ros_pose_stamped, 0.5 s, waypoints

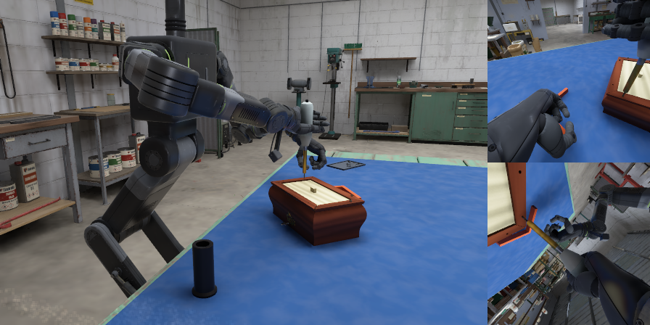R 476 4 248, 85 52 -9, -53 83 -18, 0, tips 18 67 115, 21 79 126, 5 42 121, -12 59 120, -27 79 109. L 416 123 83, 0 -51 -86, -100 0 0, 1, tips 17 -35 107, 18 -59 107, 6 -43 74, -10 -41 66, -22 -39 59. Base. Camera 636 -1055 401, -35 91 -24, 93 36 -1
right_pose: {position: {x: 0.4761, y: 0.0043, z: 0.2475}, orientation: {x: -0.265, y: 0.689, z: 0.123, w: 0.663}}
right_gripper: {position: 0.0000}
right_thumb: {thumb_x: 0.0183, thumb_y: 0.0670, thumb_z: 0.1150}
right_index: {index_x: 0.0213, index_y: 0.0787, index_z: 0.1256}
right_middle: {middle_x: 0.0046, middle_y: 0.0423, middle_z: 0.1214}
right_ring: {ring_x: -0.0124, ring_y: 0.0594, ring_z: 0.1201}
right_little: {little_x: -0.0272, little_y: 0.0786, little_z: 0.1094}
left_pose: {position: {x: 0.4161, y: 0.1229, z: 0.0831}, orientation: {x: 0.680, y: -0.683, z: 0.190, w: 0.187}}
left_gripper: {position: 0.0013}
left_thumb: {thumb_x: 0.0173, thumb_y: -0.0348, thumb_z: 0.1066}
left_index: {index_x: 0.0183, index_y: -0.0587, index_z: 0.1075}
left_middle: {middle_x: 0.0059, middle_y: -0.0435, middle_z: 0.0741}
left_ring: {ring_x: -0.0102, ring_y: -0.0406, ring_z: 0.0660}
left_little: {little_x: -0.0215, little_y: -0.0393, little_z: 0.0591}
base: {forward: 0.0000, left: 0.0000, turn_left: 0.000}

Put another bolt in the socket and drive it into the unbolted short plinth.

right_pose: {position: {x: 0.4752, y: 0.0053, z: 0.2468}, orientation: {x: -0.265, y: 0.691, z: 0.122, w: 0.661}}
right_thumb: {thumb_x: 0.0208, thumb_y: 0.0880, thumb_z: 0.1000}
right_index: {index_x: 0.0216, index_y: 0.0738, index_z: 0.1257}
right_middle: {middle_x: 0.0056, middle_y: 0.0340, middle_z: 0.1169}
right_ring: {ring_x: -0.0123, ring_y: 0.0598, ring_z: 0.1199}
right_little: {little_x: -0.0270, little_y: 0.0785, little_z: 0.1094}
left_thumb: {thumb_x: 0.0170, thumb_y: -0.0345, thumb_z: 0.1065}
left_index: {index_x: 0.0181, index_y: -0.0588, index_z: 0.1074}
left_middle: {middle_x: 0.0057, middle_y: -0.0435, middle_z: 0.0742}
left_ring: {ring_x: -0.0102, ring_y: -0.0406, ring_z: 0.0661}
left_little: {little_x: -0.0216, little_y: -0.0394, little_z: 0.0589}
base: {forward: 0.0000, left: -0.0001, turn_left: 0.000}
